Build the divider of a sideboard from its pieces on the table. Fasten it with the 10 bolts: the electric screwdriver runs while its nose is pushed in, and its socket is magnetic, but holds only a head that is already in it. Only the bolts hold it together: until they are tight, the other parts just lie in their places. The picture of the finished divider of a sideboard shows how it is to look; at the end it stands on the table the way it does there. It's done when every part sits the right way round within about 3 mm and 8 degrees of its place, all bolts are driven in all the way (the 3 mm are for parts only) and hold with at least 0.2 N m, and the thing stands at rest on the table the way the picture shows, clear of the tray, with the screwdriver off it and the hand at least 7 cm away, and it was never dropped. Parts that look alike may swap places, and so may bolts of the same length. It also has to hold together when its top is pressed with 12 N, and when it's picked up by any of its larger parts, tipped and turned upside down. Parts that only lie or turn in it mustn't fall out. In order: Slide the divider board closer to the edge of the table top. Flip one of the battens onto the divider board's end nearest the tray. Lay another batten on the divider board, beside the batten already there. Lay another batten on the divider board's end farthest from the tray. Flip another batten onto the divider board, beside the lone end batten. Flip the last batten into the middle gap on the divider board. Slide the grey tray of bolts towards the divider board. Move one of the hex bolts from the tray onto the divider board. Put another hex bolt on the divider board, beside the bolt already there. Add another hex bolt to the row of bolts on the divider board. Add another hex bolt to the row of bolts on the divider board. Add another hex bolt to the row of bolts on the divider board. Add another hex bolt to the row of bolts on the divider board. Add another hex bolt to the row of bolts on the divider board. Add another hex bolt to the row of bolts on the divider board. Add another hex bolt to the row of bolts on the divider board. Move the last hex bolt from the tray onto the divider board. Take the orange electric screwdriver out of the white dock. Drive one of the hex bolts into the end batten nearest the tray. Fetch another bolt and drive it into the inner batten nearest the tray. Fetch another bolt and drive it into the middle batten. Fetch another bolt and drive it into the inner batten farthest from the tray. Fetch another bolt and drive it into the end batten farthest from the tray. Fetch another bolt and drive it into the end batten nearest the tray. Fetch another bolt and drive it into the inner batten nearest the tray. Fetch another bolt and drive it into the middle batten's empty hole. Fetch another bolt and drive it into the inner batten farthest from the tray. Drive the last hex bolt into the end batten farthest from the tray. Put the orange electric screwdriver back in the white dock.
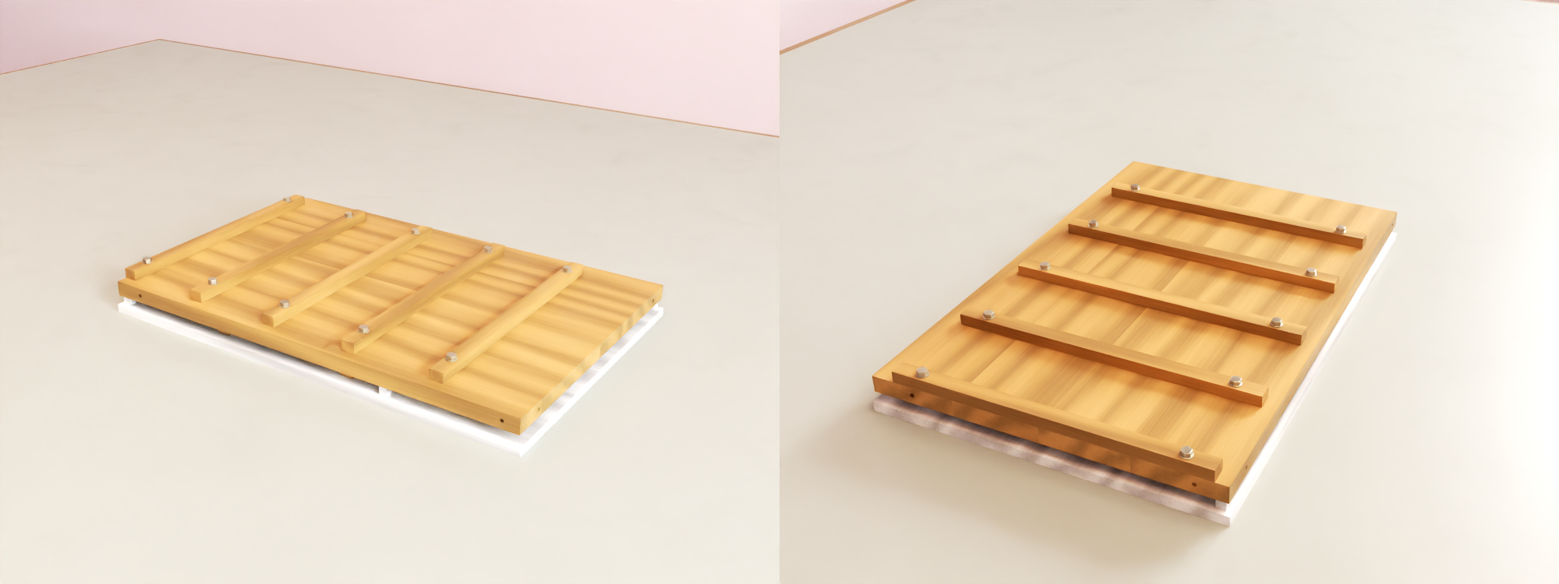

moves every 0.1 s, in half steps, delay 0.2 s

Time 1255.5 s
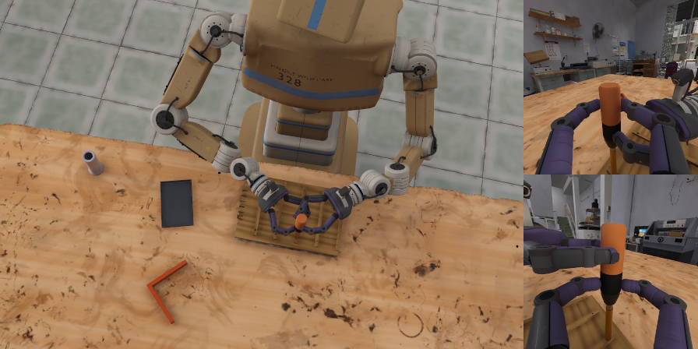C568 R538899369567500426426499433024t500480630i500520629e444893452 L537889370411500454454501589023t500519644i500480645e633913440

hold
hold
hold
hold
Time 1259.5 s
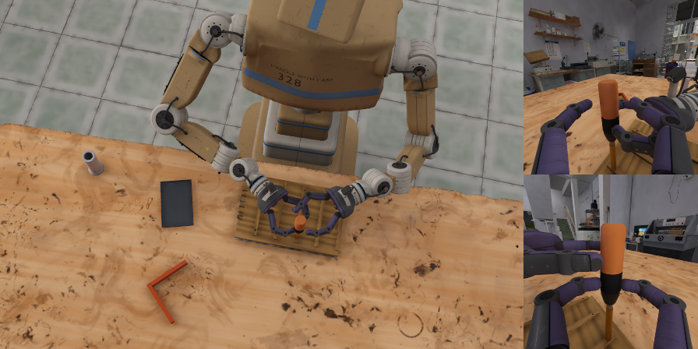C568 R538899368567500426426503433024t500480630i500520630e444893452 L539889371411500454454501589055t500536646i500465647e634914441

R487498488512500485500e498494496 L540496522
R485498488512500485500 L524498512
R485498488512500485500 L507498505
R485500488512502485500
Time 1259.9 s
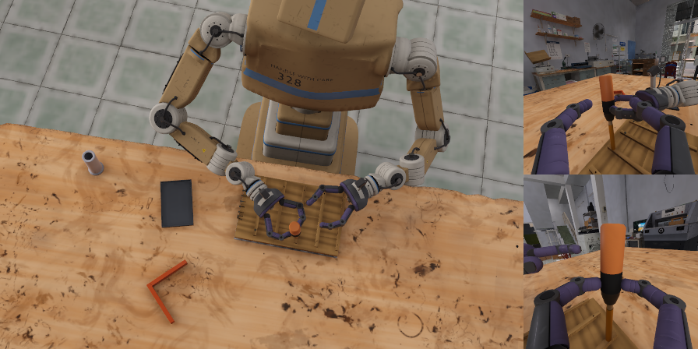C568 R535899365567500426427517434024t500480630i500520630e443892452 L549888376411500454454501589055t500536646i500465647e643913446

R486500489512502485500
R487500491512500487500e504510507
R487500491512500487500
R487498493508500489500
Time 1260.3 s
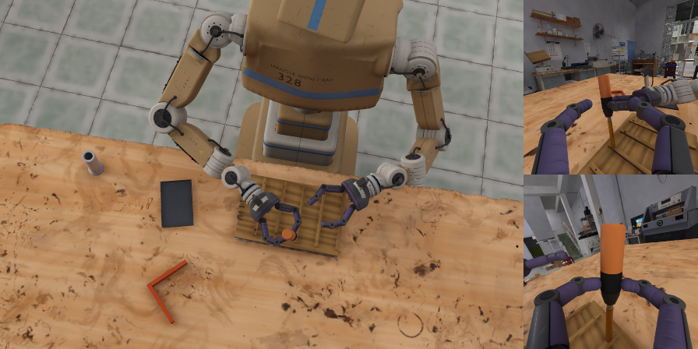C568 R532900363567500426429532437024t500480630i500520630e443893452 L549888376411500454454501589055t500536646i500465647e644913447

R491496496505500493500e504510504
R496492500
R498490501e504506504
R497488499
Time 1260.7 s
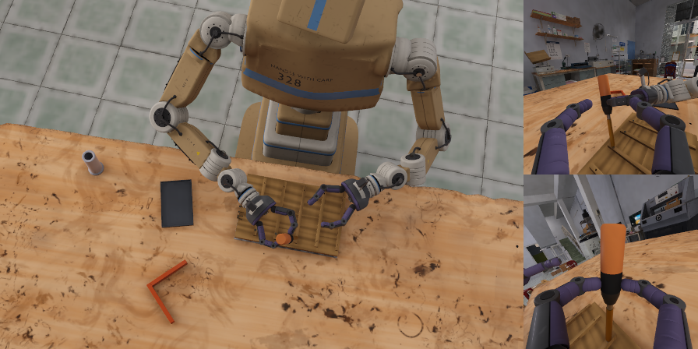C568 R529901361567500426432540438024t500480630i500520630e443895454 L549889376411500454454501589055t500536646i500465647e644913447

R498490501
R498492501e503506501
hold
hold
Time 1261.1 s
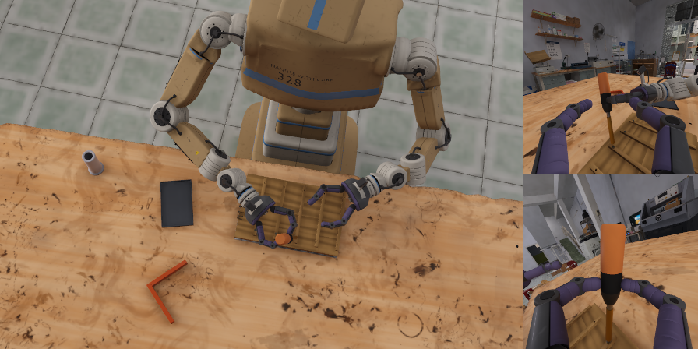C568 R529899360567499426432540438024t500480630i500520630e444895455 L549888376411500454454501589055t500536646i500465647e644913447

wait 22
Rt500513493
hold
Ri500479488
hold
hold
hold
hold
hold
hold
hold
R498494501
R498490501 L497500504
R496486500498500501500e503500501 L495502507t500501500i500499500
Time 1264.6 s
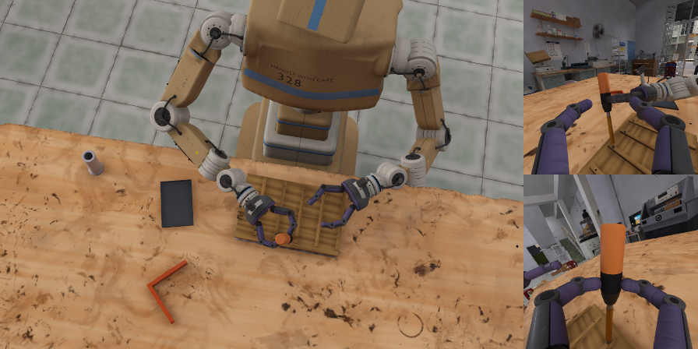C568 R529899360567499426432540438024t500480630i500520630e444896455 L549888376411500454454501589055t500536646i500465647e644913447

R491480500496498506500 L490504512501502497500
R485476501492494511500i500479487e491490500 L485506514
R480480505486490521500 L479510517503502496500
R478488514480486530500 L477512521502502495500
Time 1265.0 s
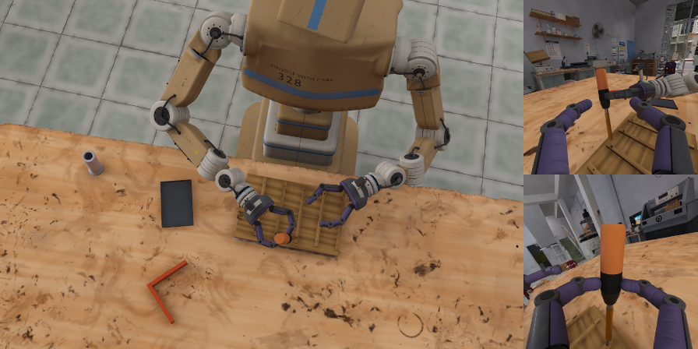C568 R528897360567500426432538438024t500480630i500520630e443896455 L548889377411501454454501589056t500537646i500464647e643914447

R474492520473482536500 L478510518502502495500
R473496522471480539500 L477508516502502495500
R473496522470480542500 L478510518502502495500
R473498522472480541500 L480512519501502497500
